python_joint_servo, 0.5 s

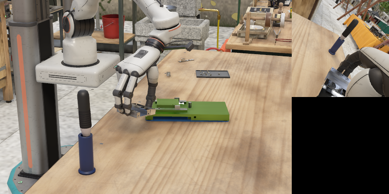R joints 38 38 80 -73 72 84, 506 -554 862, -5 -15 -99, -42 -89 16, 85, tips 22 13 176, 34 119 178, 9 119 178, -14 61 79, -31 59 72. Torso joints 412. Base. Camera 951 -1918 1415, -27 90 -34, 96 29 0
arm.servo_j([0.661, 0.659, 1.403, -1.277, 1.263, 1.471])
arm.gripper.move(0.085)
arm.move_thumb(0.022, 0.013, 0.176)
arm.move_index(0.034, 0.119, 0.178)
arm.move_middle(0.009, 0.119, 0.178)
arm.move_ring(-0.014, 0.061, 0.079)
arm.move_little(-0.031, 0.059, 0.072)
torso.move(0.412)
base.move(0.000, 0.000, 0.000)

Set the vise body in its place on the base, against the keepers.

arm.servo_j([0.652, 0.502, 1.660, -1.384, 0.925, 1.521])
arm.gripper.move(0.070)
arm.move_thumb(0.023, 0.039, 0.174)
arm.move_index(0.033, 0.104, 0.177)
arm.move_middle(0.009, 0.108, 0.176)
arm.move_little(-0.030, 0.059, 0.073)
base.move(0.000, 0.000, 0.001)
